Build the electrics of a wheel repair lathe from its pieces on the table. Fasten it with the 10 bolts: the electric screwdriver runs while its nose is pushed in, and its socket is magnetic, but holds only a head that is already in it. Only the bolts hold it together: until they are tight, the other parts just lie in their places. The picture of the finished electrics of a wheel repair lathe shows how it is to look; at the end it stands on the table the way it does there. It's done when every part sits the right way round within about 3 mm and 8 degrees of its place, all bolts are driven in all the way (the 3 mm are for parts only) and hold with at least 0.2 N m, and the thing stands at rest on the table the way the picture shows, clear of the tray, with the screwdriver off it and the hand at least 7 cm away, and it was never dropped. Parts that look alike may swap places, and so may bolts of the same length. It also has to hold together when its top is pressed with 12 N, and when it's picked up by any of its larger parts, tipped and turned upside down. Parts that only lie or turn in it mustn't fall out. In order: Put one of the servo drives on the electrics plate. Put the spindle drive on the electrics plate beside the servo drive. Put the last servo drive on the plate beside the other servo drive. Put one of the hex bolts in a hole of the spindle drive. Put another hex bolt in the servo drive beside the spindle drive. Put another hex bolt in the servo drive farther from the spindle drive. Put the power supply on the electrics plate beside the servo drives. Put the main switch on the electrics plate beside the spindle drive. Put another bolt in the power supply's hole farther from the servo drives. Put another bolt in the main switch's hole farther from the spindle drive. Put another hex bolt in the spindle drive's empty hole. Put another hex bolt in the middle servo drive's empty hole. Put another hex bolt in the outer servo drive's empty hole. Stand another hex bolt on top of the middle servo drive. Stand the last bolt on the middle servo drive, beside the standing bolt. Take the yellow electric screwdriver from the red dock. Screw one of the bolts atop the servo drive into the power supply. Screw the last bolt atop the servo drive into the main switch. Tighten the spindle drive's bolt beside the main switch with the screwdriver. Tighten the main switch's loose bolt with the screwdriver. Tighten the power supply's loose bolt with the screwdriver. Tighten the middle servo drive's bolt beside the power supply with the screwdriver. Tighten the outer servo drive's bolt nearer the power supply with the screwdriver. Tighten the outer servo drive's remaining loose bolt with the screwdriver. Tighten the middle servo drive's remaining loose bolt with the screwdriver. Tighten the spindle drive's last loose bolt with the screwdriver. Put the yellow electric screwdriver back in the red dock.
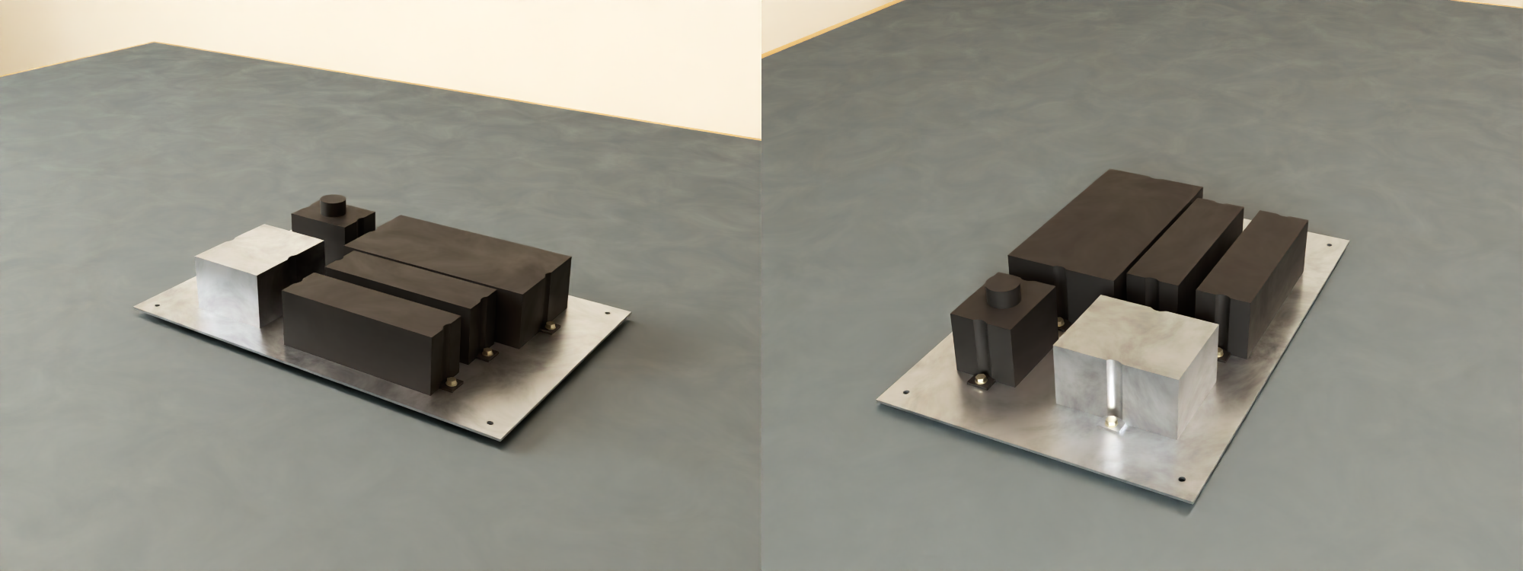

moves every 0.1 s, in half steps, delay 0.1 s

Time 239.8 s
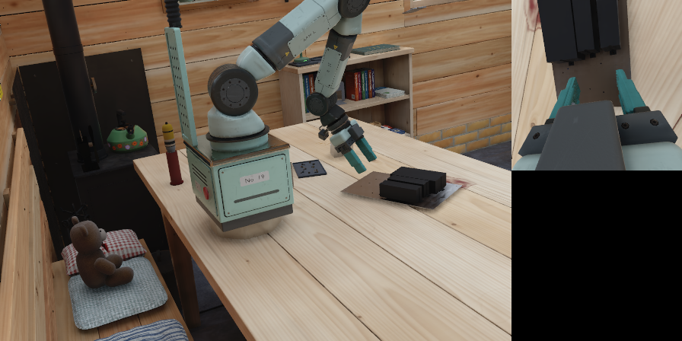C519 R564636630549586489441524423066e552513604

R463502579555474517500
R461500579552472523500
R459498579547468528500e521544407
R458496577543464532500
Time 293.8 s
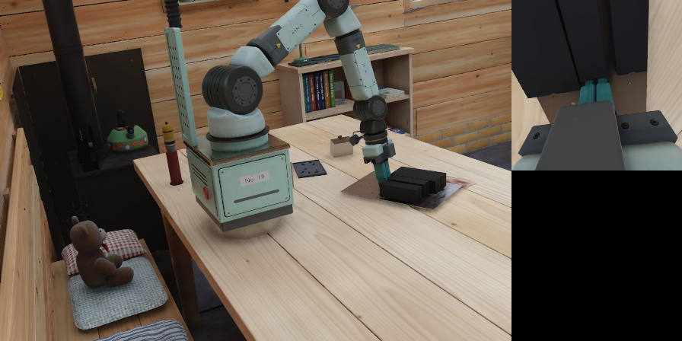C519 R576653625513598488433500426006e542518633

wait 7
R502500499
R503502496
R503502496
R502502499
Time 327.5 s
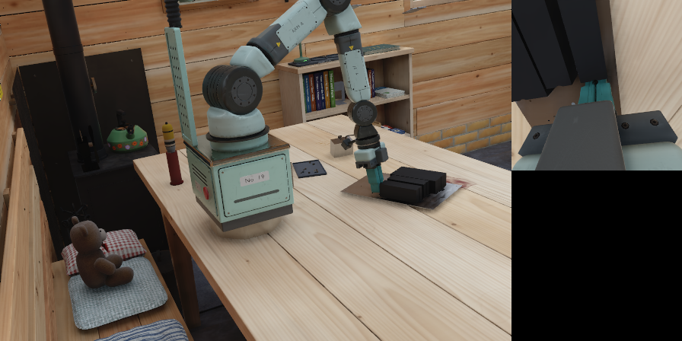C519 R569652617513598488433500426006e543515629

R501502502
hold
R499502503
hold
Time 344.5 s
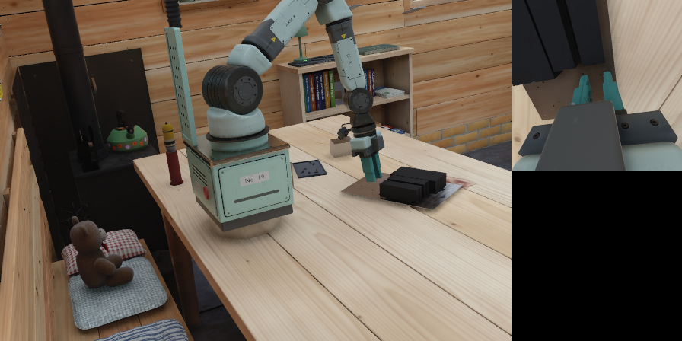C519 R567644619513598489433500426022e537508630

R495474513500502500500
R495478530500510509500
R494490546503520519540
R489498568508528530540
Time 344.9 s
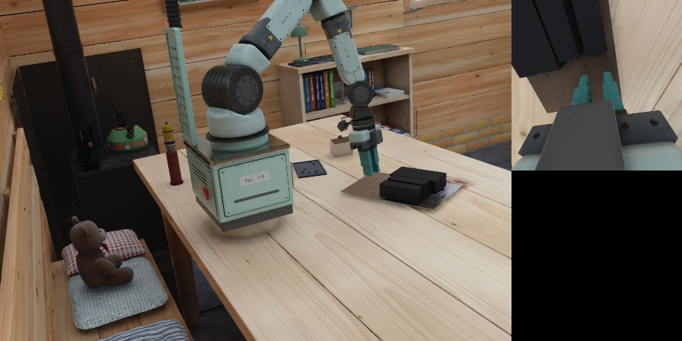C519 R566640624508599489429497430022e533506633

R486500589514536538540
R487502605525540541540
R488504611533540539540
R489504613540536536539
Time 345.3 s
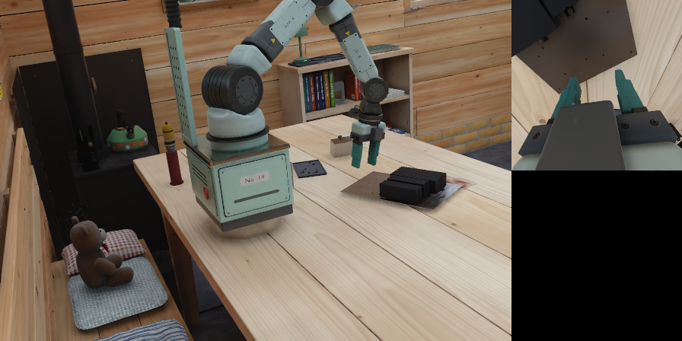C519 R563640643479598504415484450062e535511635

R490504610548532530500
R494504610554530524500
R498504608559528520500
R501502609561524514500
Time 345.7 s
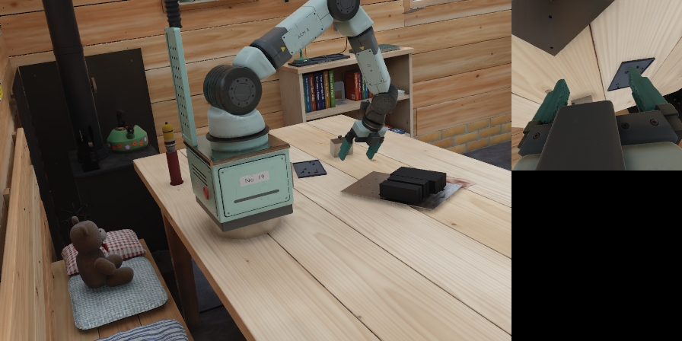C519 R561641668465583544409481463094e548519625

R502498613563522509500
R503498610564520504500
R501498600560518499500e545608446
R499498583552514497500
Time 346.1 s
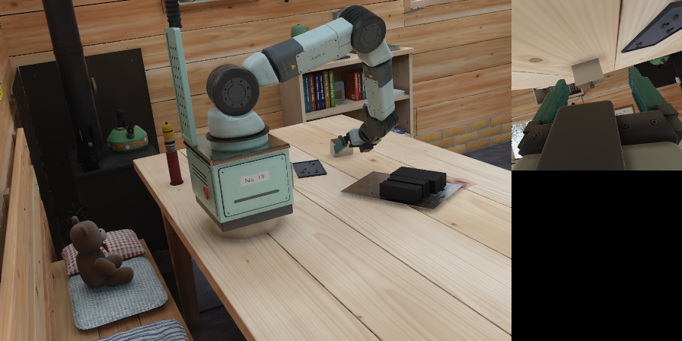C519 R561642692470551580405490471094e561537611

R498498563542510495500
R498500550527508496500
R497506539513504498500
R496506524
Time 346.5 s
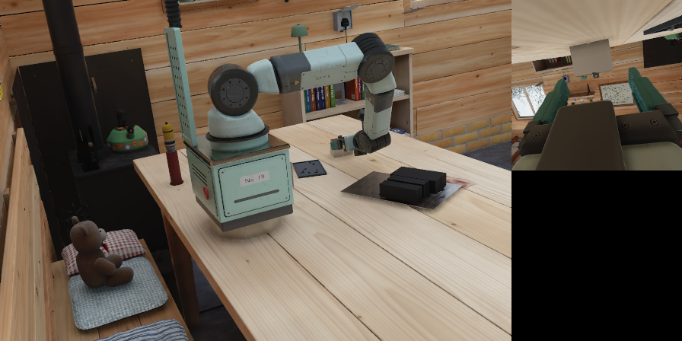C519 R561641705476530592403500475094e565555606

R497502508
hold
hold
hold
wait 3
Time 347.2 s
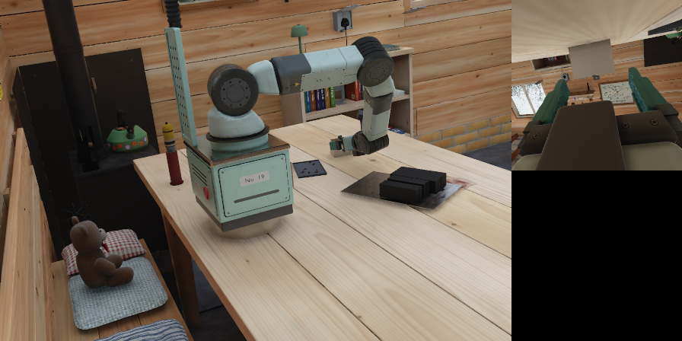C519 R560642707476529593403500475094e565558608

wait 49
R500502509
R500508527
R498512537
R493512539
R493510535
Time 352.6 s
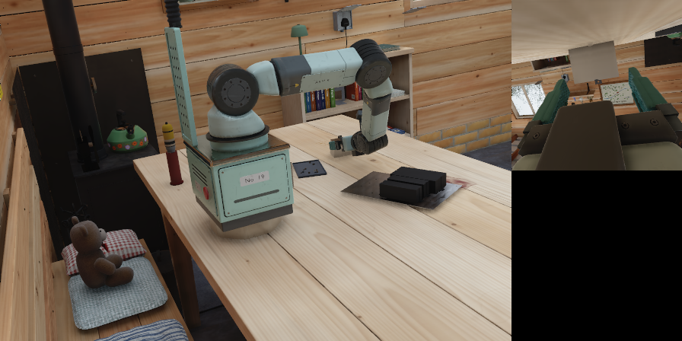C519 R560643712476529593403500475094e564560612

R494506528
R496502515
hold
hold
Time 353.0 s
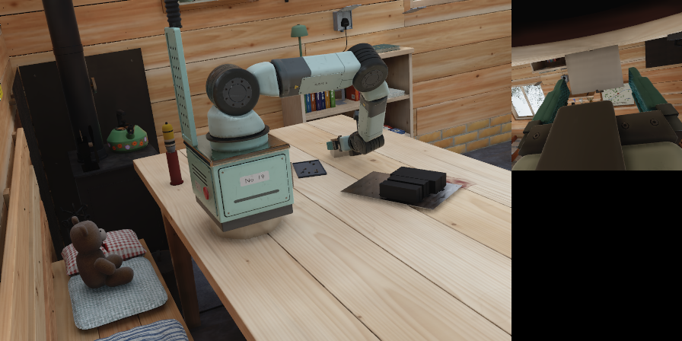C519 R559645718476529593403500475094e563563616

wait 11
R500500500500500500460
R500500500500500500460
R500500500500500500460
hold
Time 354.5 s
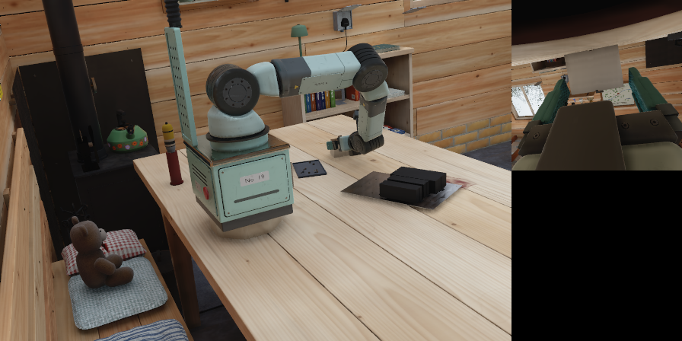C519 R559645718476529593403500475093e563563616

R500500500500500500460
R500500500500500500490
R500500500500500500490
R500500500500500500490
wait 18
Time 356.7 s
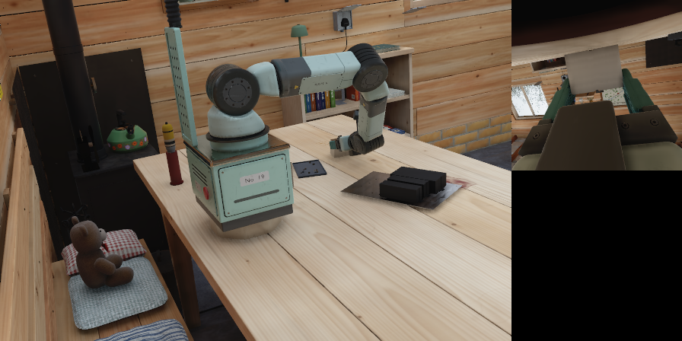C519 R559645718476529593403500475072e563563616

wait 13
R499484494
R498468487498498501500
R496462479493492499500
R497468468486484498500
R496476446471476496500
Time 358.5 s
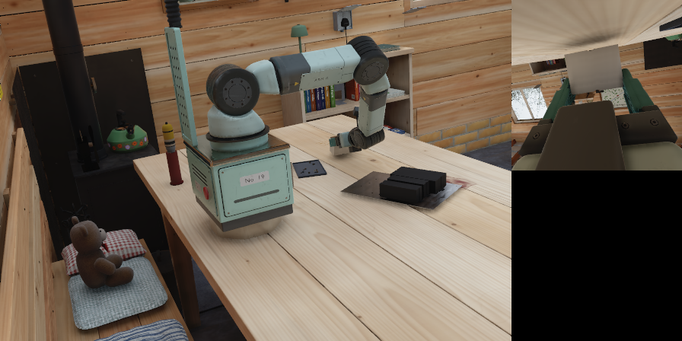C519 R558641715474534591404499473072e563556615

R494480429461470493500
R495484418454466489500
R498488410451466486500
R499490404449468483500
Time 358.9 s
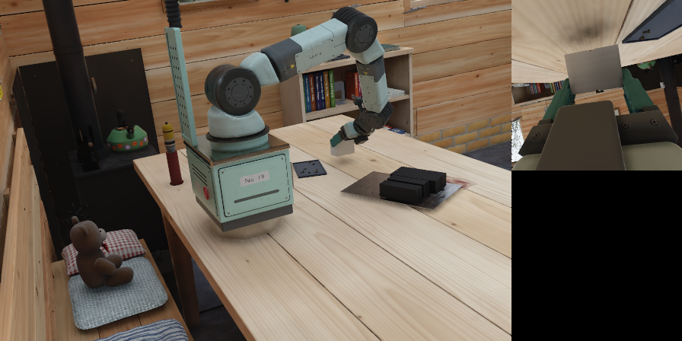C519 R557639700459559569411493454072e556535623

R498490407452470479500
R501492403451470473500
R504492400449472469500
R508490400452476466500
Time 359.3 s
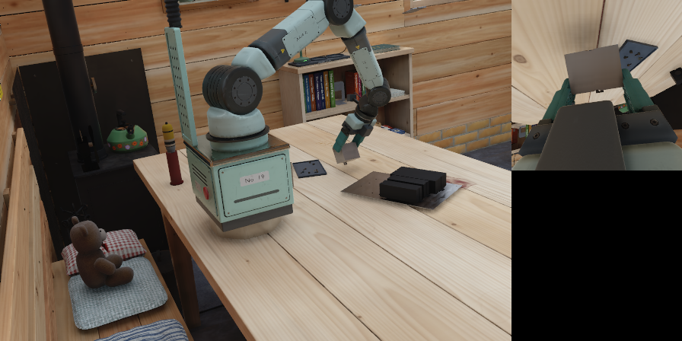C519 R556638679460586530422485439072e543520634

R514488402454476461500
R517486404456478457500
R516482407459480453500
R518482411465484448500
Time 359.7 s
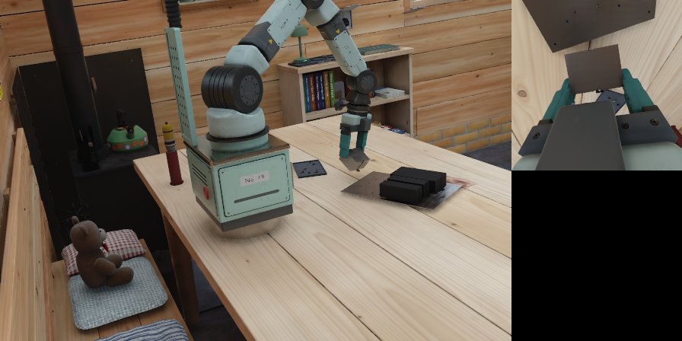C519 R558638660481598496429483432072e526511646

R519484412468486444500
R515486423475490450500
R512488438483494457500
R508496458490496471500
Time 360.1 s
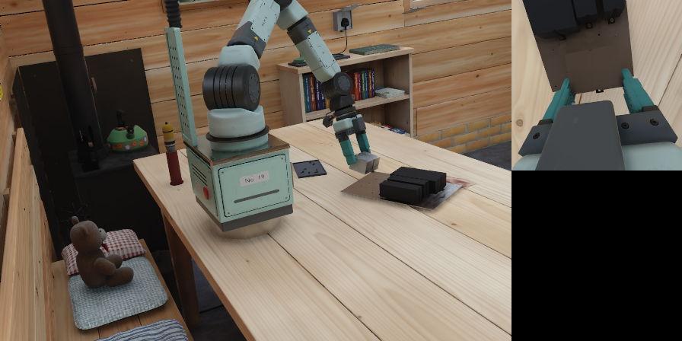C519 R561636639524592470432494427072e505512659

R505502473495498485500
R504500485
R502496495
R499494498496500497500
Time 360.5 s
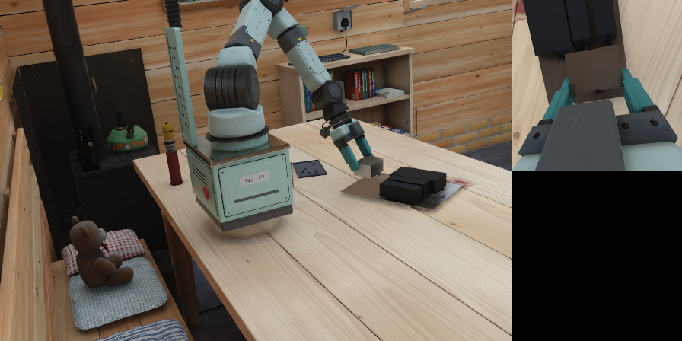C519 R562637632536587467433500426072e500517664

hold
R500492500498500496500
hold
R500494500
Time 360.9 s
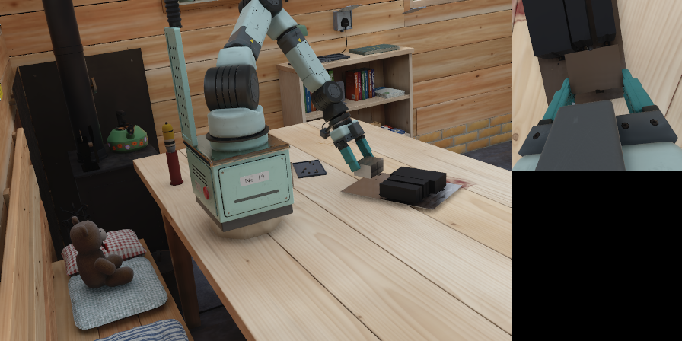C519 R562637632537587467433500426072e499518664

hold
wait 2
R500492500496500497500
hold
hold
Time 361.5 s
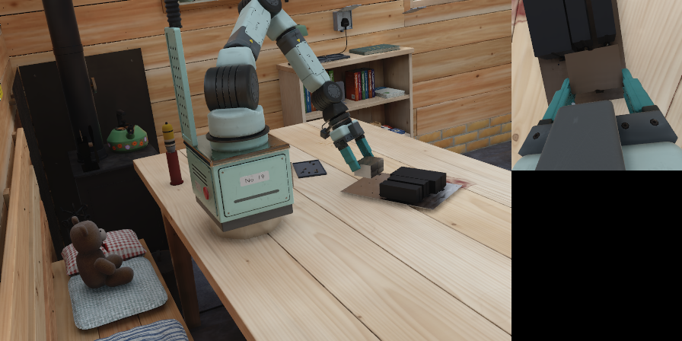C519 R563637632537586466433500426072e499518665

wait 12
R501496502
R503500501496500497500
R503504501496500496500
R503510501
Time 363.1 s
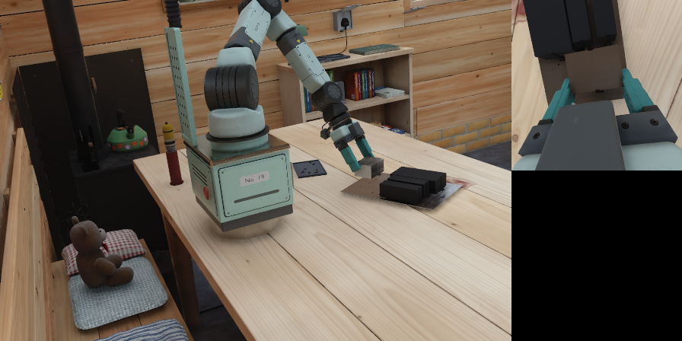C519 R563638632537586466433500426072e498519666

R500516500
R500518500
R498518501
R498518501
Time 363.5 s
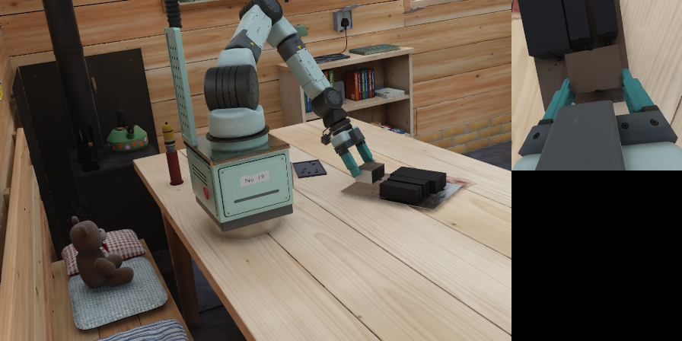C519 R563642632538586465433500426072e499524668

R498516501
R500508500
hold
hold
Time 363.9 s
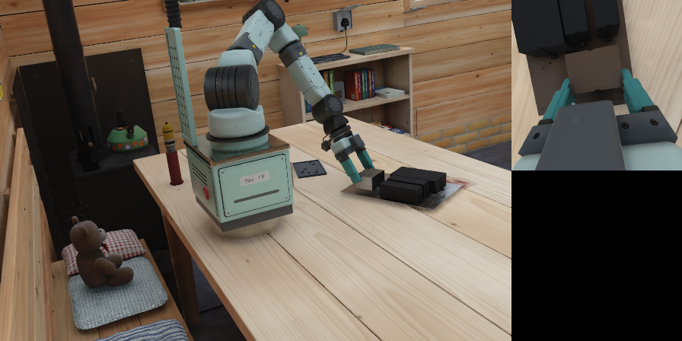C519 R563647632538586465433500426072e501528669

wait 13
R500496500
R498498501
R498500501
R500500500
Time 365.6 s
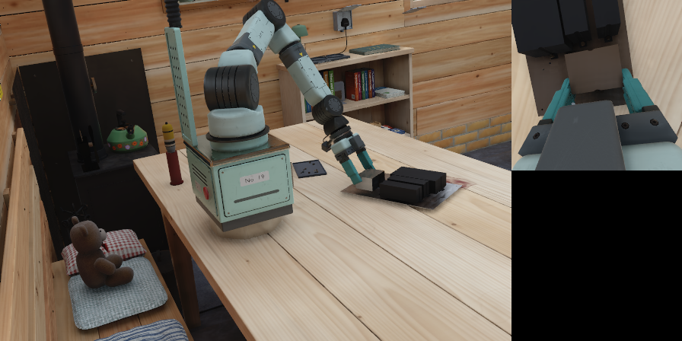C519 R563648632538586465433500426072e501528669

R500502500
R500504500
R500502500
R499502503
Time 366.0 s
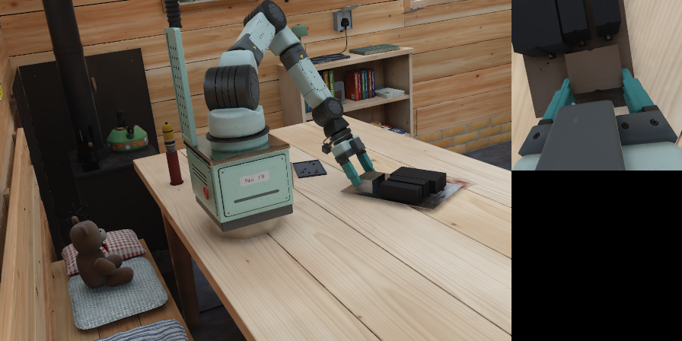C519 R563649632538585465433500426072e501530670

R498494501
hold
hold
hold
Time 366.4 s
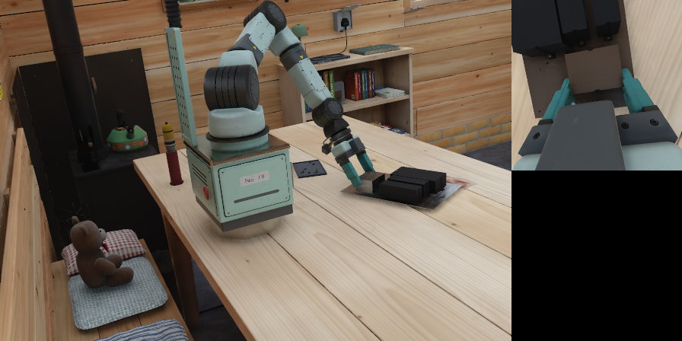C519 R563649632538585465433500426072e501530670

hold
hold
hold
hold
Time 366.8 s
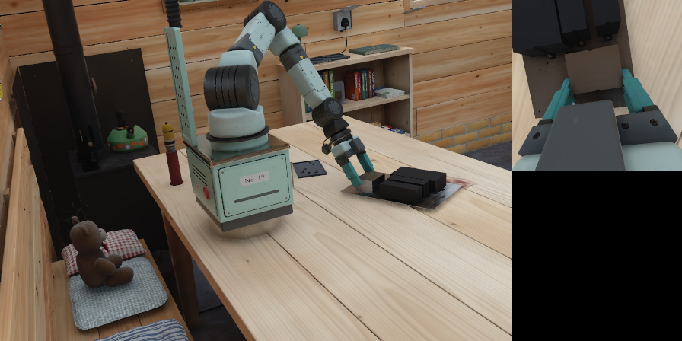C519 R563649632539585465433500426072e501530670

hold
hold
hold
hold
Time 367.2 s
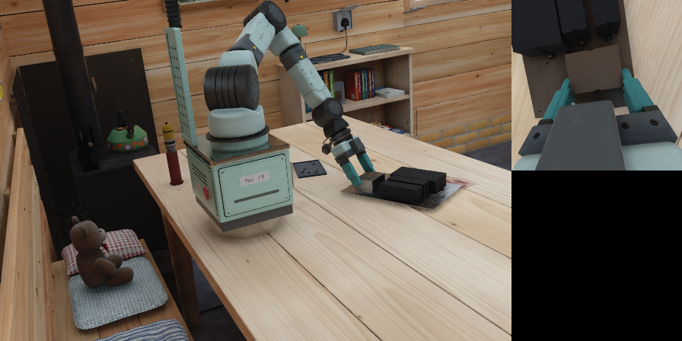C519 R563649632539585465433500426072e501530670

hold
hold
hold
hold
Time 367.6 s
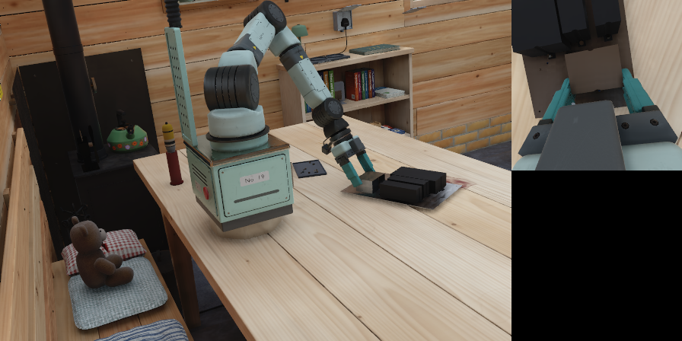C519 R563649632539585465433500426072e501530670

R500500500500500500516
hold
hold
hold
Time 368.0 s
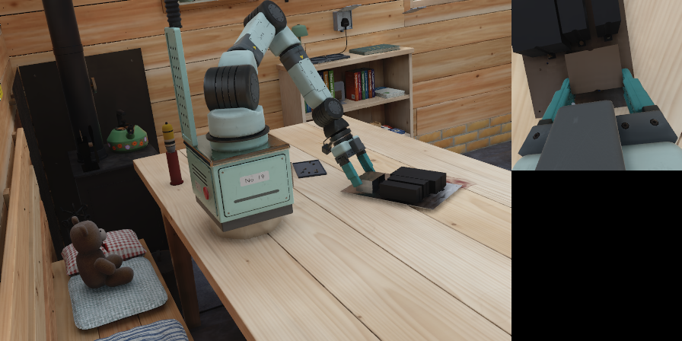C519 R563649632539585465433500426079e501530670

R498500501501500502500
R496492504
R490480507
R483462515
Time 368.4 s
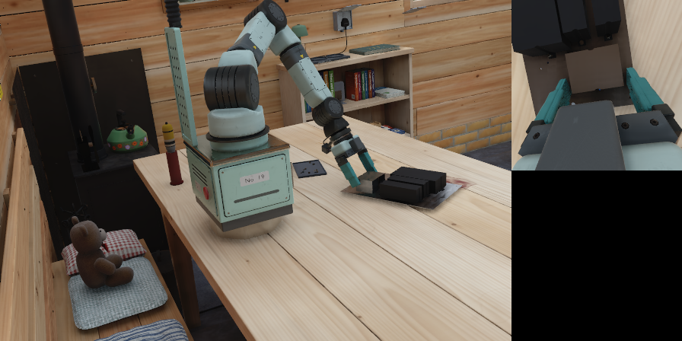C519 R563649632538586465433500426088e501529669

R480450523
R487462518
R494486505
hold
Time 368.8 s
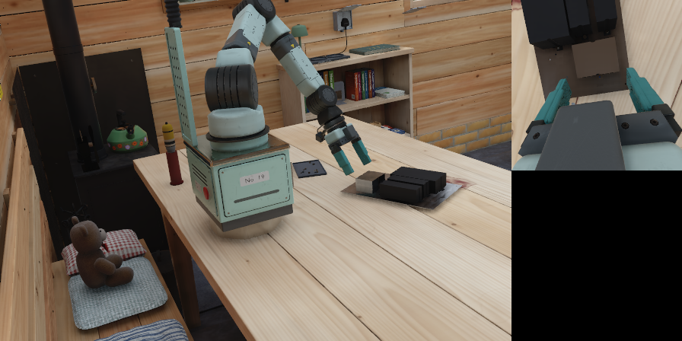C519 R559640636538586465433500426088e494522668

hold
hold
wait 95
R496492504
R488478512498498501500
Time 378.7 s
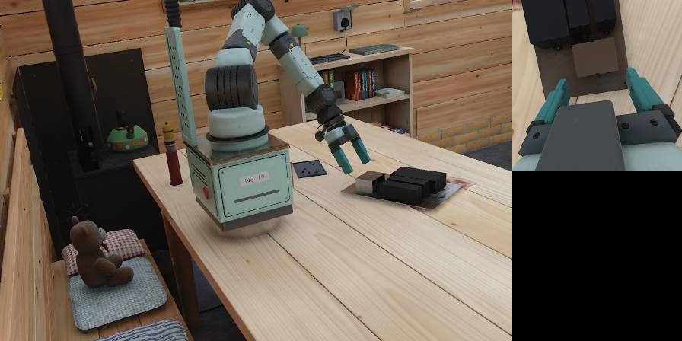C519 R559640636538586465433500426088e493522668

R480476519496488506500
R474484520493476513473
R465492524489462519500
R454496529487450524500
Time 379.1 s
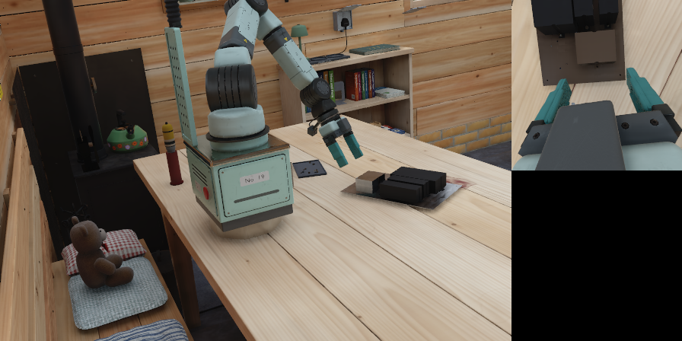C519 R554635640537587467444492418088e488517667

R451498536488446526500
R449500541489440528500
R449502541490440529500
R448502539492440529500
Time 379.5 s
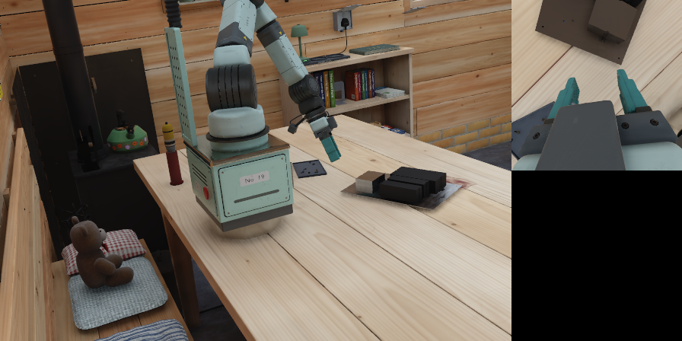C519 R543635648532591474487477404061e487510663

R447504542495440527500
R449504541498440528500
R446504540500438527500
R443502537504440525500
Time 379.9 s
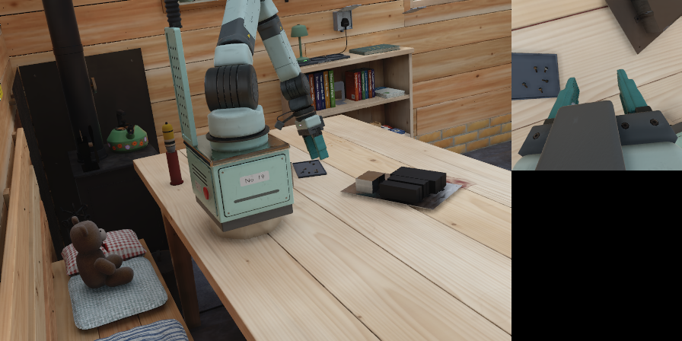C519 R531636657522596483537476410061e491504657

R442500536506440526500
R440500537508438525500
R440500537510438524500
R442502531512440523500
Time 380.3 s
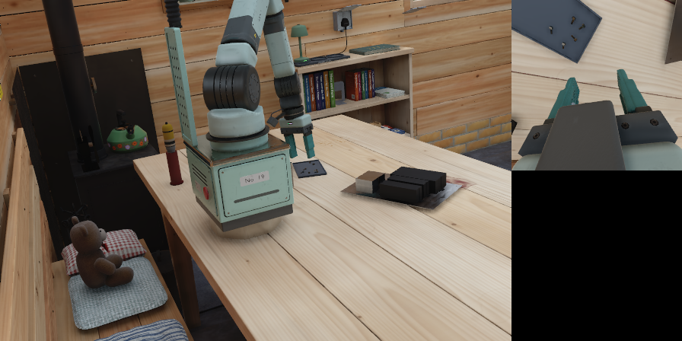C519 R518636665509599495577490437061e499499651

R441502529515440522500
R437500527517440521500
R435500526520440522500
R435502526523440520500
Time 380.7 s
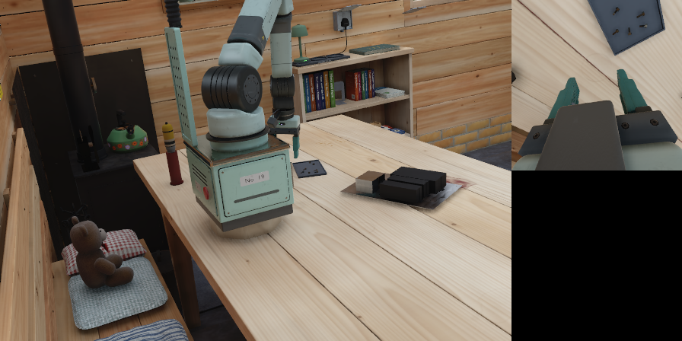C519 R504636672492599507597509479061e510499646

R436502525525442519500
R436500523527442518500
R434500519529442517500
R430500517531442518500
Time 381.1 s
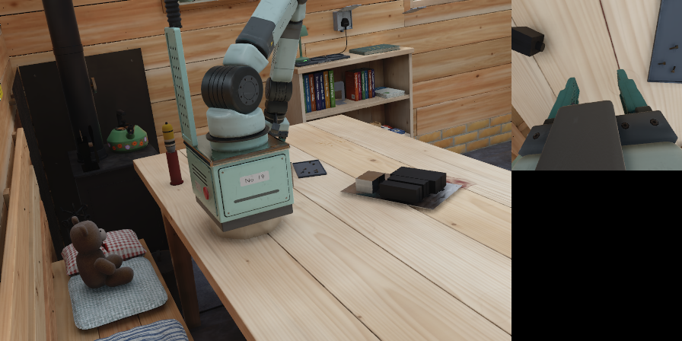C519 R490636677473595518594521527061e522504642

R434500515532446515500
R434500515537446515500
R434502515538448514500
R435504517540448514500
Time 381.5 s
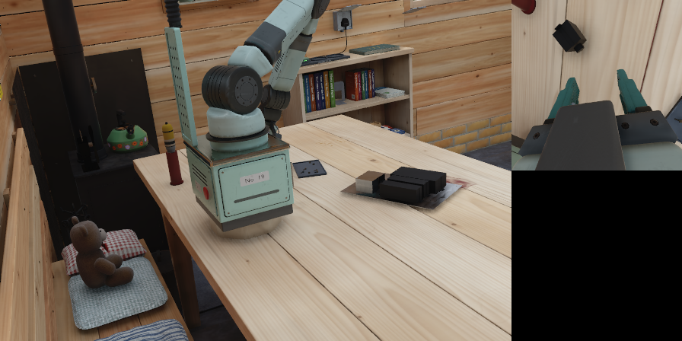C519 R475636680453584526571518568061e533514641

R443504515534456510500e529558510
R454504512529464508500e522550509
R462508510521476505500
R470514511511490504500
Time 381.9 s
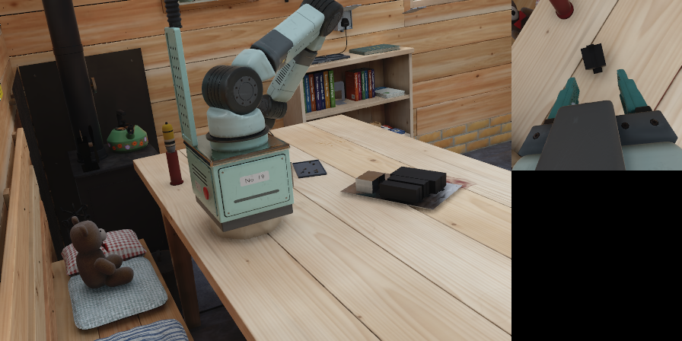C519 R463637683439574529545502589061e540526643

R479514508
hold
R500502500500500500500
hold
